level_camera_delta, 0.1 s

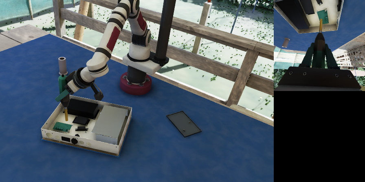R -227 589 750, -58 76 30, -45 0 -89, 34. Camera 768, 6 58 81, 100 -9 0

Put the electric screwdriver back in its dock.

R479485521500509500466
